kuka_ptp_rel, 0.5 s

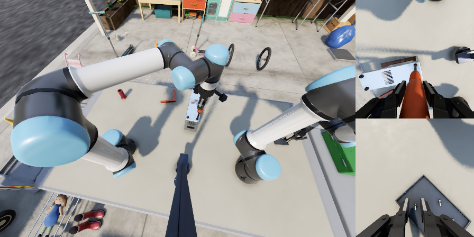R joints -60 15 120 110 100 -22, 330 -703 45, -36 26 -90, 58 81 0, 22. L joints 49 2 91 94 90 -56, 295 -50 330, 1 -1 -100, -96 26 -1, 42. Camera -96 12 846, 48 9 -87, 18 -98 0

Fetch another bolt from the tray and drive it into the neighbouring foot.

L: PTP_REL {A1 -0.13, A2 0.09, A3 0.02, A4 0.11, A5 0.00, A6 -0.13}
L: GRIP(32.6)
